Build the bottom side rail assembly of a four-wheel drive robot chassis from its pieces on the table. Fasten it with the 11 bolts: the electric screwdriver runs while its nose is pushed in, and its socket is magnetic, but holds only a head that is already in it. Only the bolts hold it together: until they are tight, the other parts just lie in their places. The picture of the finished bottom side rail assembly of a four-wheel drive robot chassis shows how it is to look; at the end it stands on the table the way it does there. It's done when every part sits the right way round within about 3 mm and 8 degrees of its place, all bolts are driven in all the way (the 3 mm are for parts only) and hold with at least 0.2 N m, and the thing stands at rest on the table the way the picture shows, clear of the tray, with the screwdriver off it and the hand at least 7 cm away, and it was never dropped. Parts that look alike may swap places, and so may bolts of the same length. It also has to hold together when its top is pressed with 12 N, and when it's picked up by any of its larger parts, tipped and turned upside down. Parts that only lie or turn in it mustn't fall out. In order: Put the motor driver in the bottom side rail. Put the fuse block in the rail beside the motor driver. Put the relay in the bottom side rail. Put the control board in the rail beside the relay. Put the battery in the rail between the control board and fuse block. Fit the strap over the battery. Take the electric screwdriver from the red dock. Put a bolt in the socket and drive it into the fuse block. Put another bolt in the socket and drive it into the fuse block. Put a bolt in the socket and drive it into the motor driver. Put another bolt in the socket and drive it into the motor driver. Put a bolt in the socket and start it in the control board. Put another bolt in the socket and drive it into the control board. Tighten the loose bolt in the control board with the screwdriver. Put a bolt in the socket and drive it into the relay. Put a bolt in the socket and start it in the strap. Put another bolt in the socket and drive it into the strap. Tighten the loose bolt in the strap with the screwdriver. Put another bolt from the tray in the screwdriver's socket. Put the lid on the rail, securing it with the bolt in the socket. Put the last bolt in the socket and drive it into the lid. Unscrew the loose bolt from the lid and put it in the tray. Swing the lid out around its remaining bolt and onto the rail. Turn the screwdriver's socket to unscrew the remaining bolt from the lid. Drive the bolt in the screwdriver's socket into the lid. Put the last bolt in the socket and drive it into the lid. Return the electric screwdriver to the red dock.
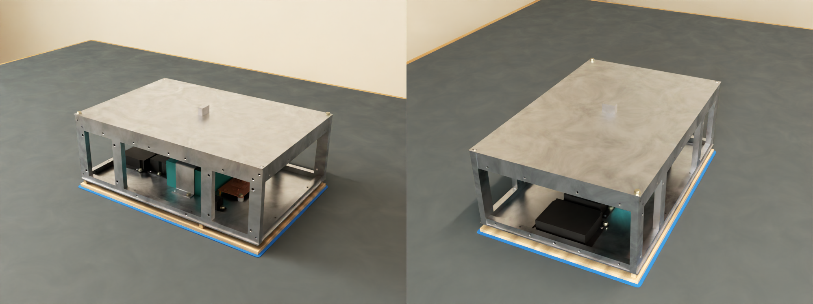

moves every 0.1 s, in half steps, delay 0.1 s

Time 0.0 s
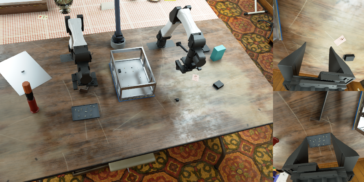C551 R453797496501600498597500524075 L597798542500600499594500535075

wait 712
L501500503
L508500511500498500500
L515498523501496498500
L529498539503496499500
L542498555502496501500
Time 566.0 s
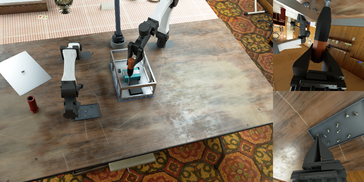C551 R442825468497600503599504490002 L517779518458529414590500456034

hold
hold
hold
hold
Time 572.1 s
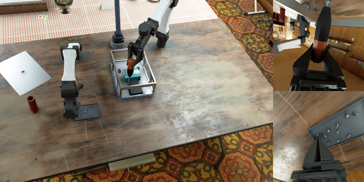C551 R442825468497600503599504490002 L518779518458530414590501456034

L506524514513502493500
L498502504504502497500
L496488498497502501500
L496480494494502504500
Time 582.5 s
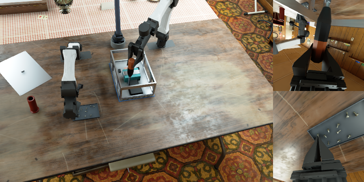C551 R442825469497600503599504490002 L518780518459530414590501457034

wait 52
L528596552541504476500
L519570534530504481500
L508542520519502489500
L502518510510502494500
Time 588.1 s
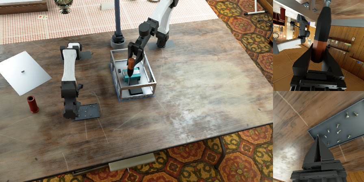C551 R442825469497600503599504490002 L518779518458530414590501456034

L498498504501502498500
L493478496492502503500
L491462491487500507500
R500496500 L492456489487500507500
R500490500501502498500 L492448489
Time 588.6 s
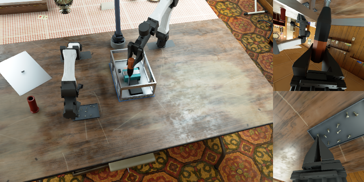C551 R442825469497600504599504490002 L517779518458530414590500456034

R504484504500506496500 L488436492484502510500
R512482513505510491500 L487422495480502512500
R519480525507516486500 L485402504477502515500
R525478535510522480500 L482384513473502518500
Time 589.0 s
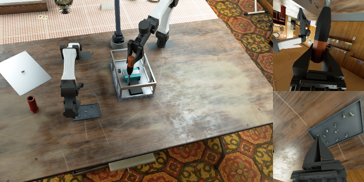C551 R443823470500600505599501487002 L517774518457528414589500455034

R532478543513526479500 L482374522470504520500
R536480549515528479500 L481374529468504524500
R536480554518530478500 L476382530467502526500
R533480555518530478500 L465392529468500529500
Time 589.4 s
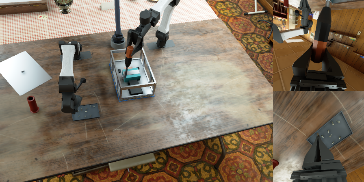C551 R448819477514598511595490472002 L514760523453516413588502453034

R533480555520530479500 L454408524469498534500
R533480555520530479500 L444424517472498537500
R534480553520532479500 L435440510476500539500
R533478550521532481500 L431456503478502538500
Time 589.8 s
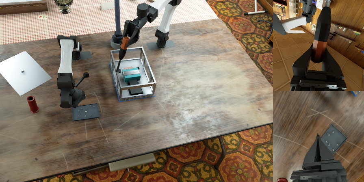C551 R454816487531593519586481452002 L505751528453500412588507453034

R530478547521530481500 L436474499483506534500
R528480546521530481500 L445484497485508530500
R527480545521530481500 L460488495487506525500
R528480543521530481500 L475484496488504519500
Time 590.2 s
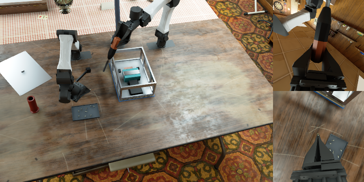C551 R460812497547585523572479434002 L493754527451490413585517450034

R526478542522530480500 L487474498
R526476542522530480500 L494466499
R527472545522530480500
R527472545523528480500
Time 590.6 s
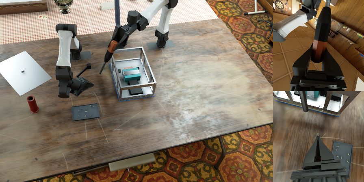C551 R464808505562574524555480419002 L490758526450490414584519449034

R525474544522524482500
R520478541519520485500
R513484531514516489500
R509490522509510491500
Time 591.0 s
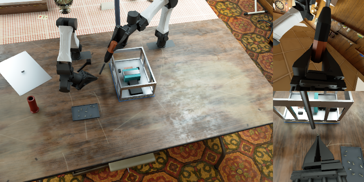C551 R469803513574563523539487409002 L490759526450490414584519449034

R505496512504506496500
hold
hold
hold
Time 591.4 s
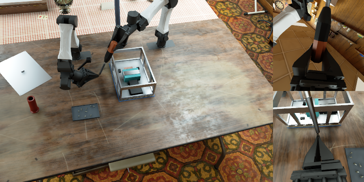C551 R470803516577559522534489407002 L490759526450490414584519449034

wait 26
R501496498
hold
R502494496
R504492497
R504492497
R504492500
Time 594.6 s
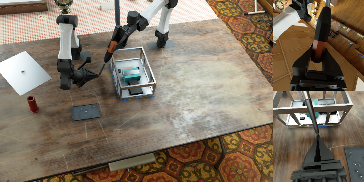C551 R470802516577559522534489407002 L490759526450490414584519449034

R504492500
R504492502
R502494501
R502494501
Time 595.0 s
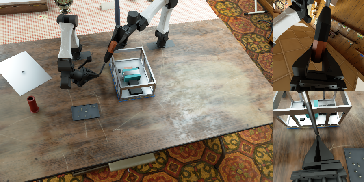C551 R471801516577559521534489407002 L490759526450490414584519449034

hold
hold
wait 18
R501500503
R500502504
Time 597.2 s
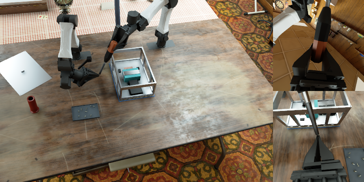C551 R471801516577560521534489407002 L490758526450490414584519449034

hold
hold
R502496501
R502494501
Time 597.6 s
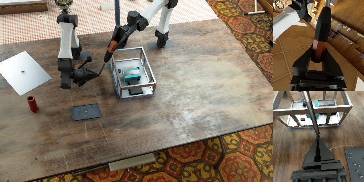C551 R471801516577559522534490407002 L490758526450490414584519449034

hold
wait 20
R499500497
R497502496
R499500497
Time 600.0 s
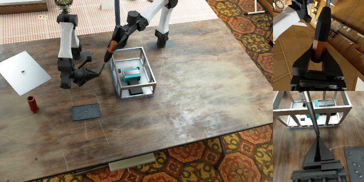C551 R471801516577560521534489407002 L490758526450490414584519449034

R500496500
R502494501
hold
R501496498
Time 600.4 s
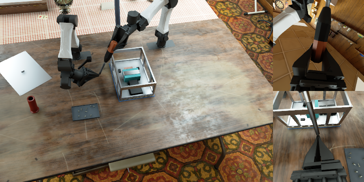C551 R470801516577559522534490407002 L490758526450490414584519449034

hold
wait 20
R498500499
R499502497
R501500498
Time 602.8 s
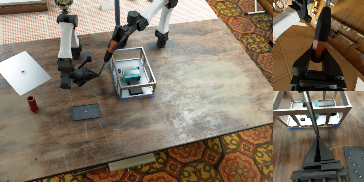C551 R470801516577559522534489407002 L490758526450490414584519449034

R500496500
R502496501
R504496502
R503496499
hold
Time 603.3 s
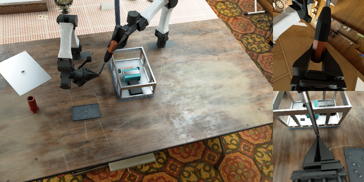C551 R470801516577559522534489407002 L490758526450490414584519449034

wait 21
R500498500
R497502501
hold
hold
R502498501
R502496501
R502496501
hold
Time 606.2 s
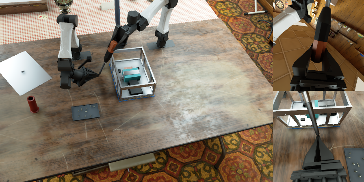C551 R470801516577559522534489407002 L490758526450489414584519449034

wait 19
R500498500
R498500499
R498502499
R500500500
R500498500
R500496500
hold
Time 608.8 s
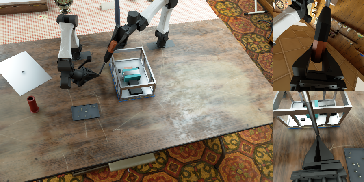C551 R470801516577559522534490407002 L490758526450489414584519449034

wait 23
R502494501501500498500 L499462502491502513500
R502490501503502495500 L499470502492502512500
R504482500505504491500 L499484502496502507500
R510474503506504487500 L497498501501502503500
R514462503509506482500 L496514504504504500500
R518452505513508478500 L492524507508506497500
R521444506515508474500 L487524512510510498500
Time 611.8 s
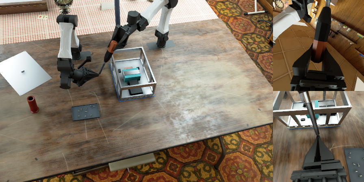C551 R470800516578559522534490407002 L490758526450489414584519449034

R521442506515508474500 L484520514509512500500
R521444506515508474500 L479518514510512503500
R518454505512508477500 L480510512506512505500
R513472502507506486500 L487492509500508509500
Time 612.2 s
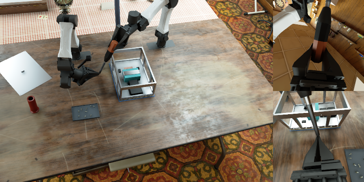C551 R471798517579557523534491406002 L490758526450489414583520449034

R506488501503502495500 L491476504495504511500
R501496503501500498500 L496468503492502512500
R496502500499500502500 L500462500489500512500
R496506500498500504500 L500454500487500513500
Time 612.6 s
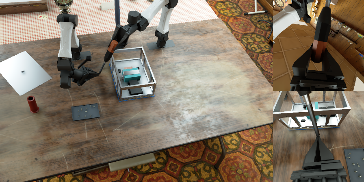C551 R471799516578558522534490406002 L490758526450488414584520449034

R498510499498498504500 L500450500
L500448500
R496508498498500504500 L499448502486500515500
L499448502
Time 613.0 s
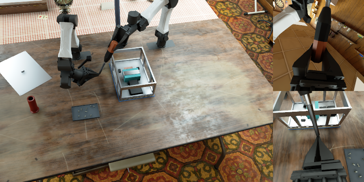C551 R471800516578559522534490407002 L490758526450489414584520449034

hold
hold
hold
hold
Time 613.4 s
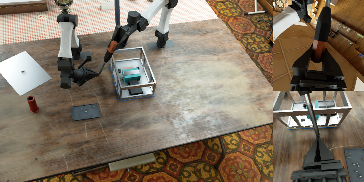C551 R471800516578559522534489407002 L490758526450489414584520449034

R498504499
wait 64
R498502499499500502514
R500500500500500500509
hold
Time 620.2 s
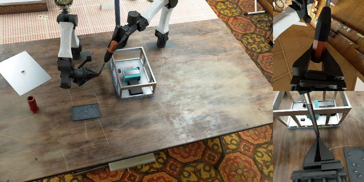C551 R470800516578559521534489407002 L490758526450489414584520449034

hold
R497500501 L504446502
R492500498 L511442501
R487502494499498502500 L524436501
R482506487497494505500 L543432499
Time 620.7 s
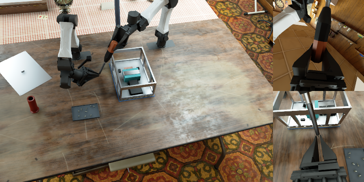C551 R470800516578559521534489407011 L490758526450489414584520449034

R480510478493490510500 L565432499487498513500
R480516472488484514500 L586434503486496511500
R483524467486480520500 L597440507487496504500
R484530461482478522500 L603452509487496495500
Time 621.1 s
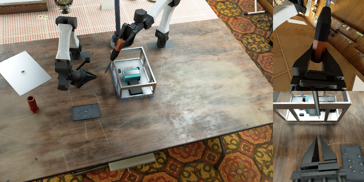C551 R467801512573565523540487409011 L501753526451488414584520450034

R485530459481476524500 L600464510489498486500
R486530457478474525500 L589478509493500479500
R486530457478474525500 L576490505495502475500
R487528455478474525500 L564504494497504474500
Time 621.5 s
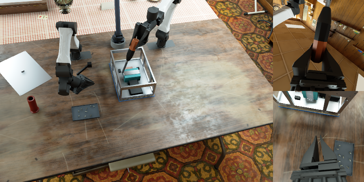C551 R464807504558578524555484418011 L521753528452496413587510452034

R487526455478474525504 L547512481502506474500
R487524455478474525500 L534520468505506478500
R487524455481474524500 L521524459506504483500
R486524453481474524500 L511526456507504490500
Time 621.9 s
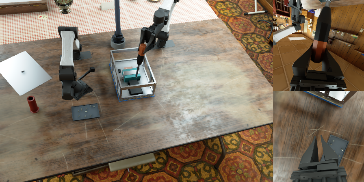C551 R462812496540589520570484431015 L532762527450516415586499449034

R487524451481474524500 L503518463503502495500
R485524450480472526500 L494506472497502501500
R485524450480472526503 L490494479
R488524449480472526500 L488482485
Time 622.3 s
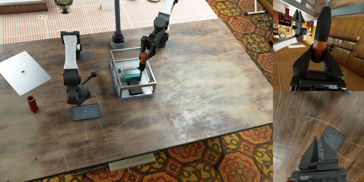C551 R459816487522597513583489445015 L534772522450529418585499448034

R489524452484474523497 L491474487
R489522456487476522500
R491518464488480519500 L493466487
R493512474491486513500
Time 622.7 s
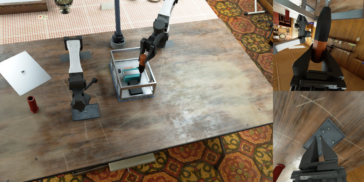C551 R457820478504600505592498461013 L533774522450530419585500448034

R496510485494492508500 L493466487
R499506493
hold
R501502498500498500500
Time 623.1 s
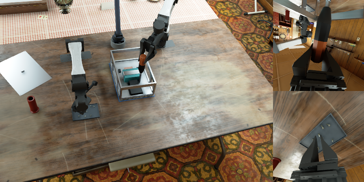C551 R457822475498600501594502466013 L533774522450530419585500447034

hold
hold
hold
R500500500
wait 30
R500502500
R502506501 L495466488
R504510502502502501500 L494468490
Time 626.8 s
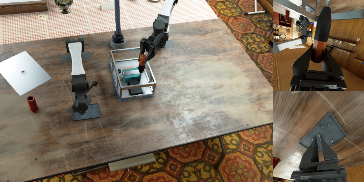C551 R457822474498600501594502467013 L533774522450530419585500447034

R503516504 L494470490
R502516501 L494470490
R500512500 L494470490
L494470490
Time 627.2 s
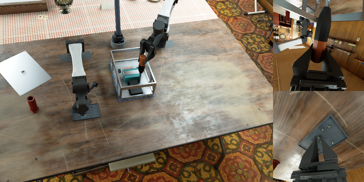C551 R457824475497600501594503466013 L533775522450530419585500447034

L492468489
L489464490
L488464489
L488464489
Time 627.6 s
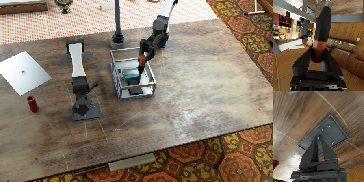C551 R457825475497600501594503466013 L532776522450530419585499447034

L490466488
hold
L493468487
L495468488
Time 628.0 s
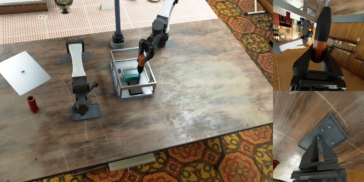C551 R457825475497600501594503466013 L532776522450530419585499447034

L495470488
L494472486
L494474486
L493474487
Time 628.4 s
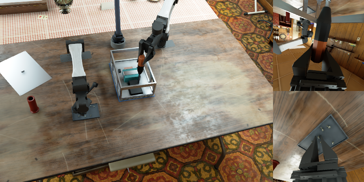C551 R457825475497600501594503466013 L532777522450530419585499447034

hold
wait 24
L495470488488500505500
R502500501500500500497 L498478490493500505500
R502500501500500500508 L502496496499498502500
